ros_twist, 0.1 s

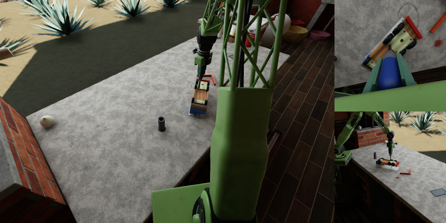R 780 -139 194, -2 -5 -100, 61 -79 2, 32. Base. Head -8 48. Camera 17 184 740, 66 -9 -74, -14 -99 0

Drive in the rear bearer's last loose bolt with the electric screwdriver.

twist: {linear: {x: -0.021, y: 0.027, z: 0.005}, angular: {x: -0.27, y: -0.19, z: 0.00}}
gripper: {position: 0.000}
cmd_vel: {linear: {x: 0.000, y: 0.000}, angular: {z: 0.00}}
head: {pan: 0.00, tilt: 0.00}
